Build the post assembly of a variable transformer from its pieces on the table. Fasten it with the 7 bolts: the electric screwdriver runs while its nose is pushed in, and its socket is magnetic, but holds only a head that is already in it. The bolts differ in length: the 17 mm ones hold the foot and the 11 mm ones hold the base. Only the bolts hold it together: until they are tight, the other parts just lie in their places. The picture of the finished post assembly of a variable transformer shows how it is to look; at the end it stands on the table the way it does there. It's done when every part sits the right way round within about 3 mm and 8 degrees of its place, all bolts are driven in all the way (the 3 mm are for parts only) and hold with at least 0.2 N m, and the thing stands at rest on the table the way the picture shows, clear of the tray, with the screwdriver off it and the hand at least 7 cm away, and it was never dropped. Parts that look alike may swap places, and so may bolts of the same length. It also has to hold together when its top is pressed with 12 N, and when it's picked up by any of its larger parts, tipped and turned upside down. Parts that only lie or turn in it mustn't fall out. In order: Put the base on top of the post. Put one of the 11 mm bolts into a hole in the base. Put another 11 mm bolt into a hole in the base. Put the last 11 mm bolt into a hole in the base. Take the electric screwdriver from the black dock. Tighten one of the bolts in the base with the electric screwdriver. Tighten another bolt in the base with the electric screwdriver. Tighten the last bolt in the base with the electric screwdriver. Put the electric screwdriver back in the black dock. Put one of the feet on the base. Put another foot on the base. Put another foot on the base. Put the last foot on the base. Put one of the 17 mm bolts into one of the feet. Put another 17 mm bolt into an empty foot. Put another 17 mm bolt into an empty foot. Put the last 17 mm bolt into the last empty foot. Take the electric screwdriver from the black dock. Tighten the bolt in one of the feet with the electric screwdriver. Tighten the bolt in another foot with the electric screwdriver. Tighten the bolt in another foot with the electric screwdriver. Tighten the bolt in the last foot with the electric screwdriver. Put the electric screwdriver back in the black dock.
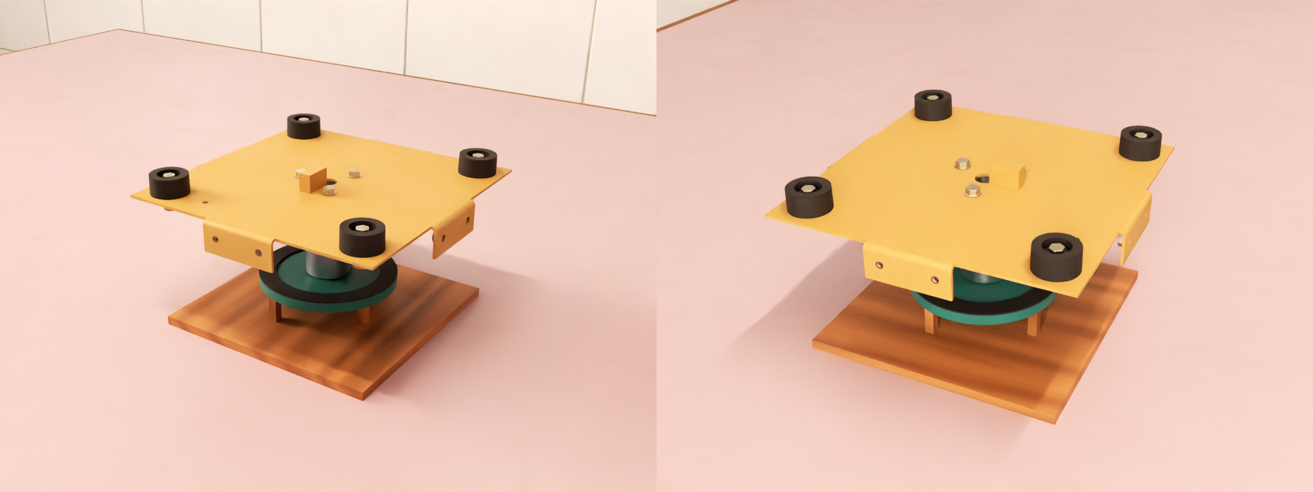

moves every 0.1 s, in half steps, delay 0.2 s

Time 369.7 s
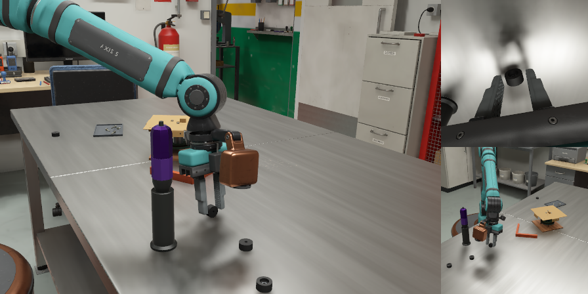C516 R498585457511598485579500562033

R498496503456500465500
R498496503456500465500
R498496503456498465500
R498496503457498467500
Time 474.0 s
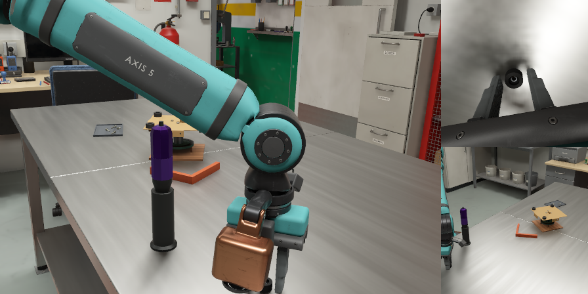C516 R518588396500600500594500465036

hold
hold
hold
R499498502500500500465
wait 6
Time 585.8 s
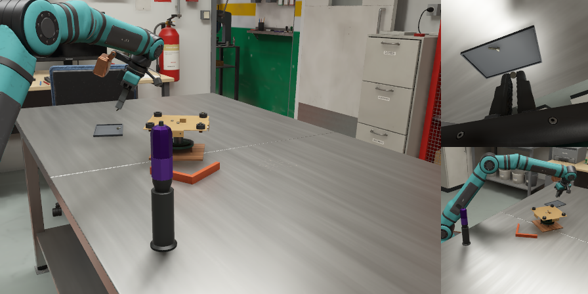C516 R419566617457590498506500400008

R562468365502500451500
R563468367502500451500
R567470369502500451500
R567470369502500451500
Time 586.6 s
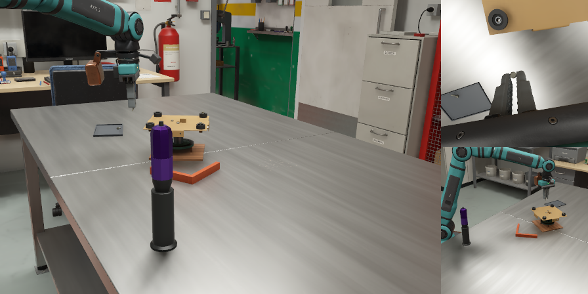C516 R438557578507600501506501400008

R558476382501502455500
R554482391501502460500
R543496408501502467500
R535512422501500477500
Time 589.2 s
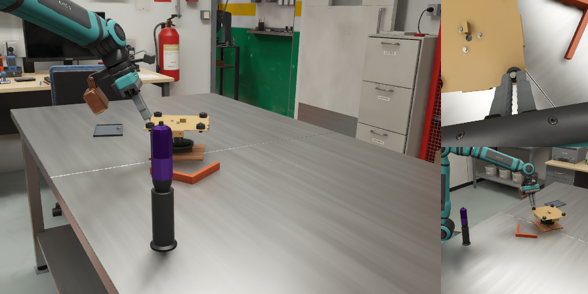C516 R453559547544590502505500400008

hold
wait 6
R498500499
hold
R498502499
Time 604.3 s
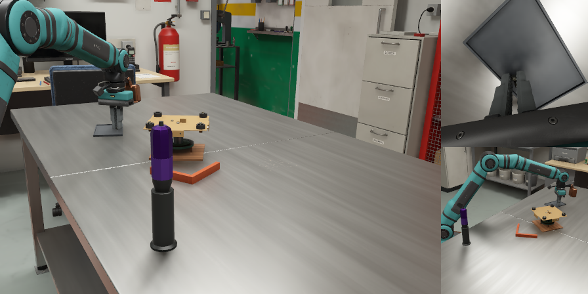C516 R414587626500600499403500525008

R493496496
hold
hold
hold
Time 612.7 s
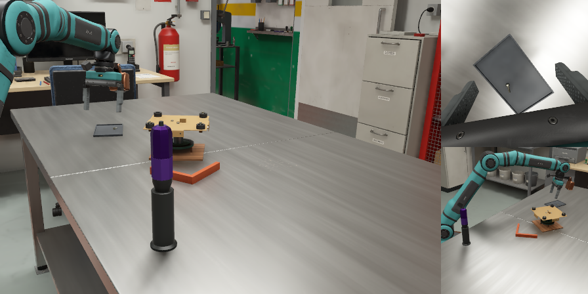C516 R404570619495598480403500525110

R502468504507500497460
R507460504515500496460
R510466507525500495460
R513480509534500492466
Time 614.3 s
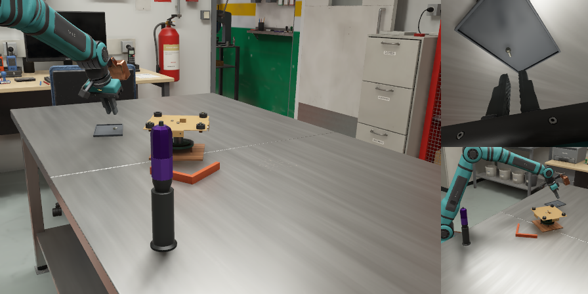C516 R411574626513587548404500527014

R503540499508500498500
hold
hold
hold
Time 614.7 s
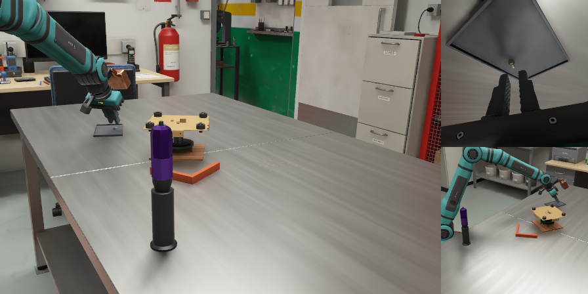C516 R412582627515582555404499527014

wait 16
R499498497
R498502499
R500506500
R500510500
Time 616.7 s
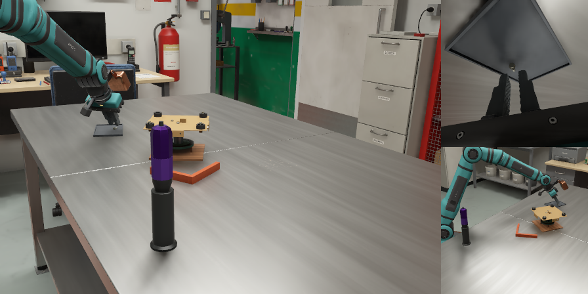C516 R412583627515582555404499527014

R500512500
R500510500
R498508499
R498506499
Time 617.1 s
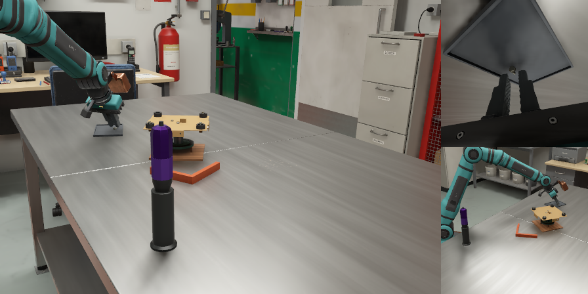C516 R412584627515582555404499527014

R499506497
R499506497
R499504497
R499496497
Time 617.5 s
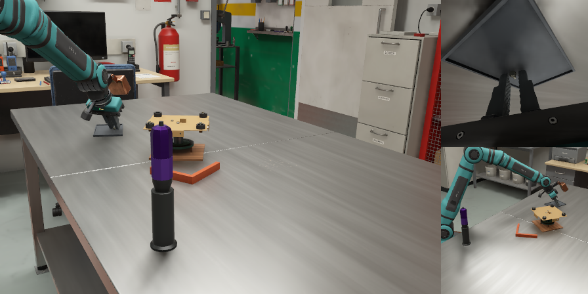C516 R412586627515582555404499527014

hold
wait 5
R499496497500500500486
hold
hold
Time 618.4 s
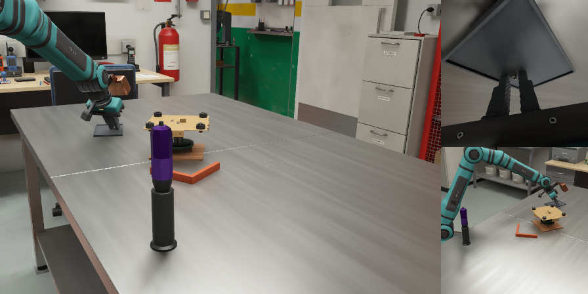C516 R412586627515582555404499527014

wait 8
R498494499
R499486497501504498500
R499476497501510498500
R499472497500516500500
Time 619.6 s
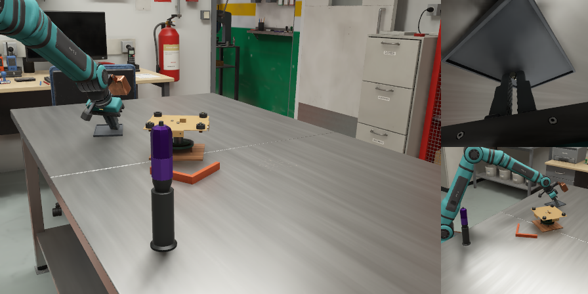C516 R412586627515582555404499527008

R499474497500524500500
R499482497500532500500
R501490496500538500500
R500494493501542498500
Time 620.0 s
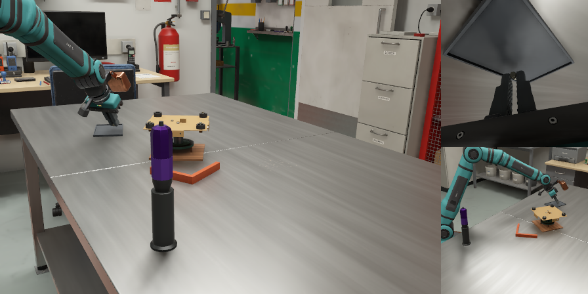C516 R412583627520582554406499535008

R500498493501542498500
R500500493499538497500
R502506494498532499500
R501512496500524500500
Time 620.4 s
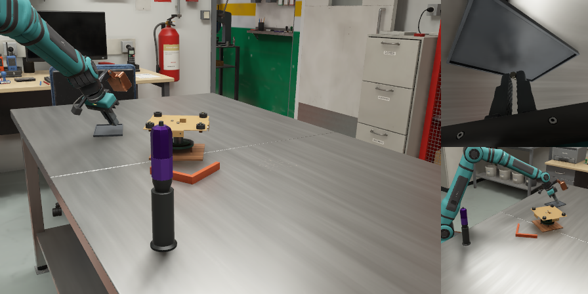C516 R412583626531582549416499554008

R498514496500518500500
R498512496
hold
hold
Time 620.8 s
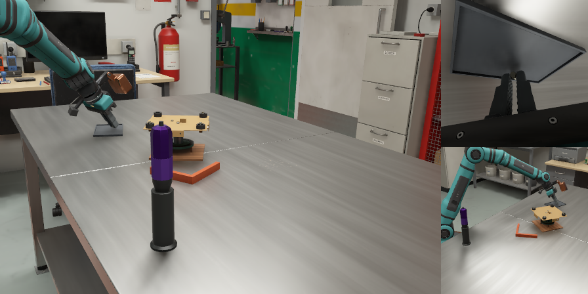C516 R412585626537582544424500565008

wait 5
R499498497
R499502497
R499504497
R499506497
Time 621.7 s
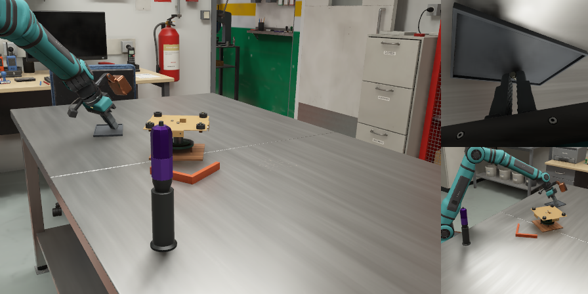C516 R412586626538582543425500566008

hold
R499496497
hold
hold
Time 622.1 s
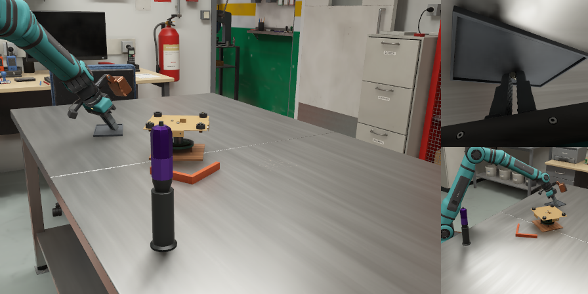C516 R412586625538582543425500566008

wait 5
R498496499500500500515
R498496499500500500506
hold
hold
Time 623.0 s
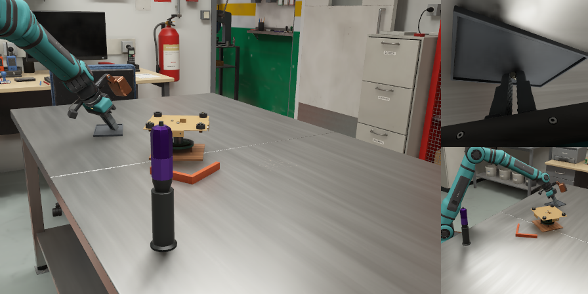C516 R412586625538582543425500566019

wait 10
R499492497
R498482499
R498468499
R498454499499500502500
R497442498495500504500
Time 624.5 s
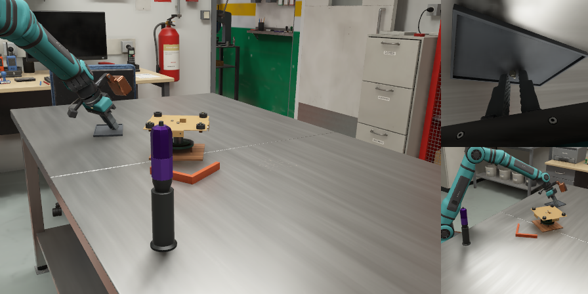C516 R412585626538582543425500566014

R496434495489500509500
R491434492482500517540
R487440491474500524540
R481450489468500529540
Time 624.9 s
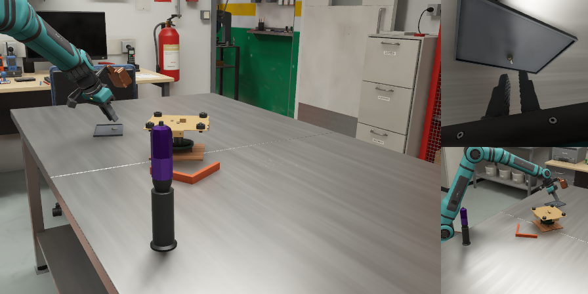C516 R412578625536584540425500566014

R478460490463500533540
R476466489460500534540
R476468489459500535527
R476470489459500535500
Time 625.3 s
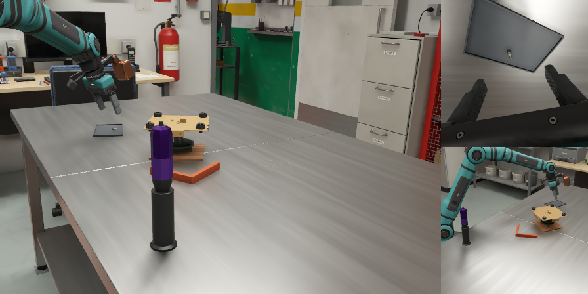C516 R409571624523594526425500566094

R477470487461500536500
R477472487461498536500
R480476487462498535500
R482488488465500530500
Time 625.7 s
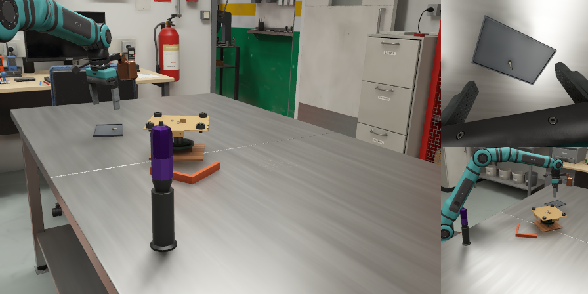C516 R406567623505600506425500566110

R482506491472500524500
R484522492479500517500
R488530492
R493528496494500506500
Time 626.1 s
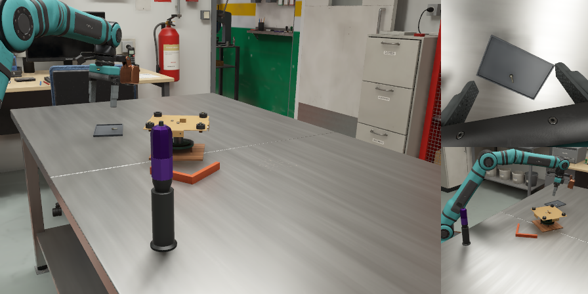C516 R403565621490599489425500566110

hold
hold
R499500497
hold
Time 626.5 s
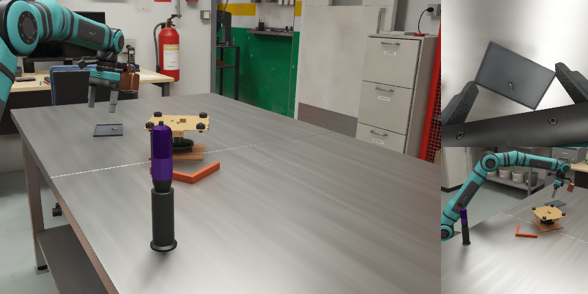C516 R402570621486598485425500566110

hold
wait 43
R499496497500500500460
R501488498500500500460
R504476498501500498460
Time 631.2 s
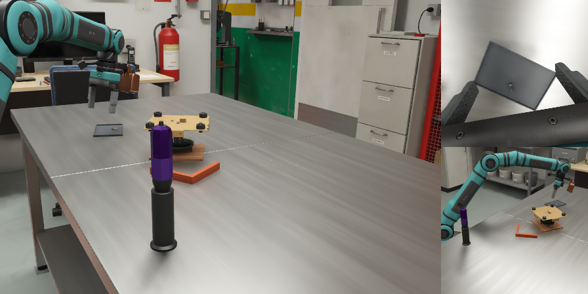C516 R402570621486598485425500566110

R506464499506500494460
R509458501513500487460
R511466502522500481477
R514482504530500474500
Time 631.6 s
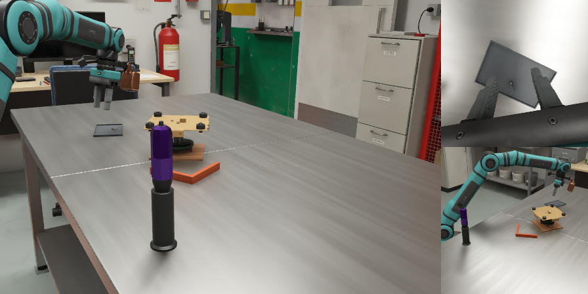C516 R403568621487598485425500566037

R516500506535500470500
R516510506540502466500
R518514505541502465500
R518514505542502463500
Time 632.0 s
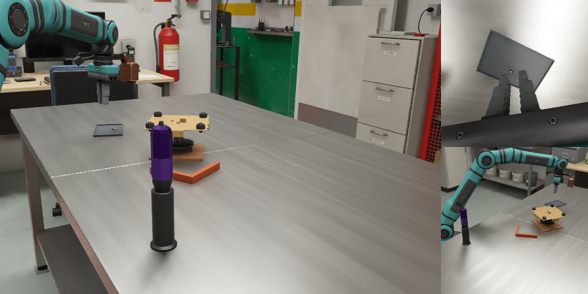C516 R405564622498600498425500566014

R518516505542500463500
R516518506542500463500
R517518504543500461500
R517520504543500461500
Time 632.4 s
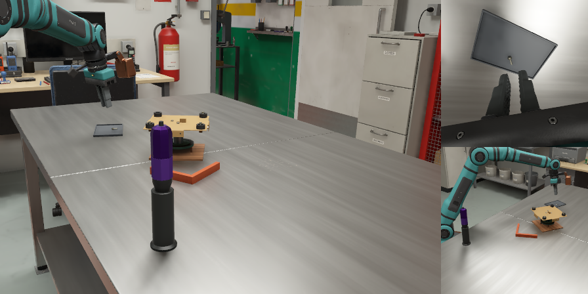C516 R407567623516597518426500567014

R514522504543500461500
R512528503542500463500
R511534502541500465500
R506540502540498466500
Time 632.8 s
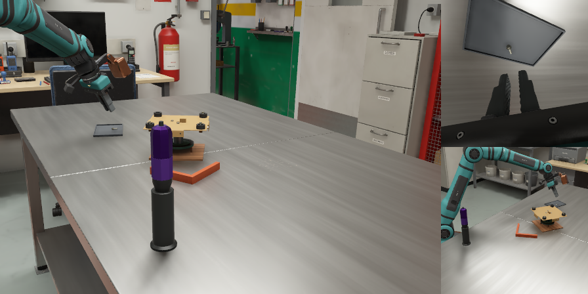C516 R410570624535586538426501567014

R502540501537498470500
R498538499532498474500
R498536499523498480500
R498532499516498487500
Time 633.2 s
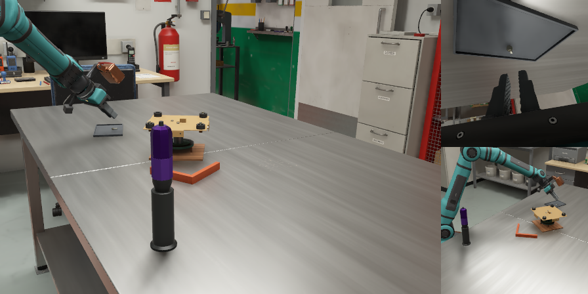C516 R412576625549569553426500567014

R498524499
hold
hold
hold
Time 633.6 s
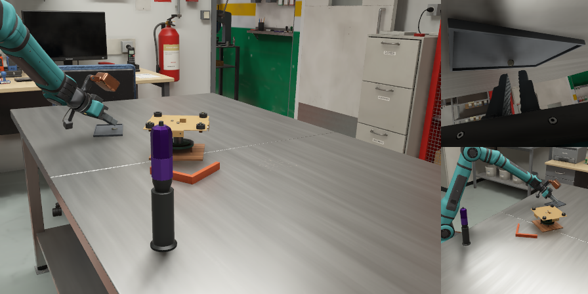C516 R412582625554558561425500567014

hold
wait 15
R501502498
R501506498500502500500
R501510498
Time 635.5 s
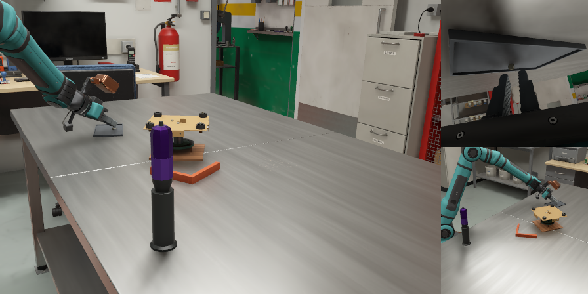C516 R412583625554558561425500567014

R501510498
R501510498
R501508498
R499506497
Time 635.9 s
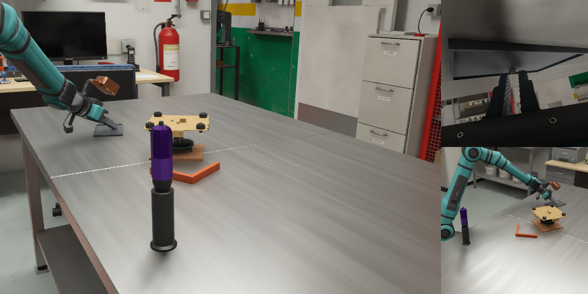C516 R412585625555558561426500567014

R499504497
R499502497
R499496497
hold
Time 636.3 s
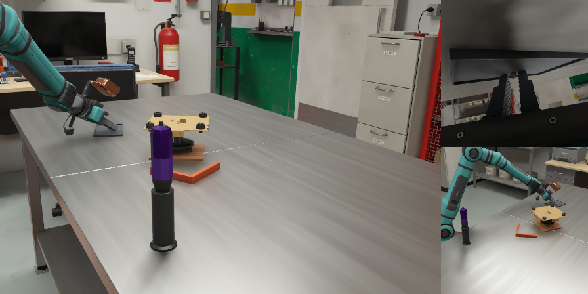C516 R412586625555558561426500567014

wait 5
R499496497500500500486
hold
hold
hold
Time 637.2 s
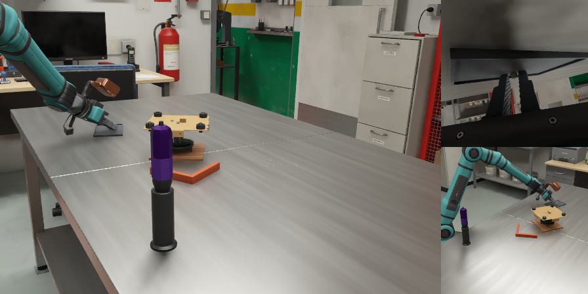C516 R412586625555558560426500567010

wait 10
R498494499
R498484499
R498472499
R499458497499500502500
R502452494494500506500
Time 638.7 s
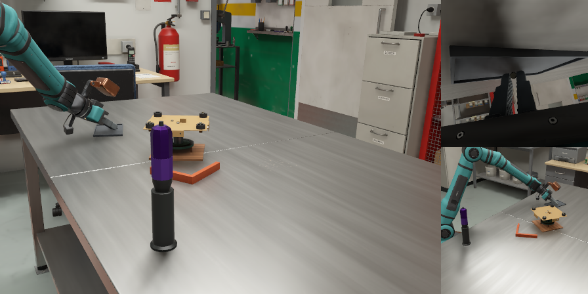C516 R412585625555558560426500567008

R507450490487500513500
R512448489479500520500
R517444485470500526500
R523444480467500531500
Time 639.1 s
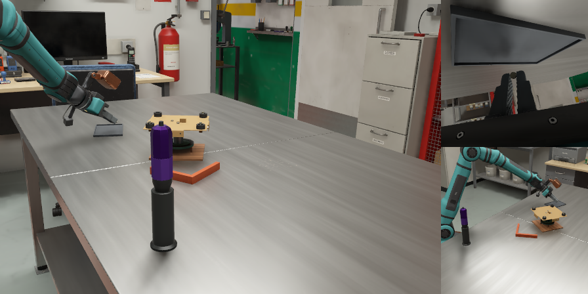C516 R413579624553562558426500567008

R527446470462500535500
R533448462461498536500
R541452453460498538500
R547456447460498538500
